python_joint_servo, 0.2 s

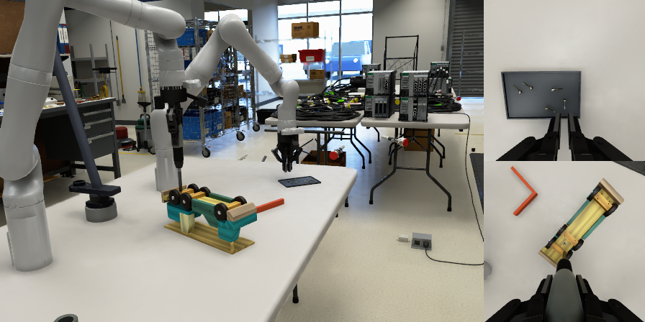R joints 37 17 -19 91 6 73 -35, 320 -5 288, -1 0 -100, 36 -93 0, 35. L joints -10 41 29 100 -26 46 102, 475 555 70, -1 0 -100, -77 -63 1, 10. Camera 990 -1062 509, -39 89 -24, 92 39 -4
right.servo_j([0.642, 0.305, -0.332, 1.580, 0.097, 1.278, -0.619])
right.gripper.move(0.035)
left.servo_j([-0.182, 0.718, 0.499, 1.746, -0.456, 0.796, 1.783])
left.gripper.move(0.010)

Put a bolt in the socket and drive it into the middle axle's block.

right.servo_j([0.644, 0.308, -0.331, 1.585, 0.099, 1.273, -0.619])
right.gripper.move(0.025)
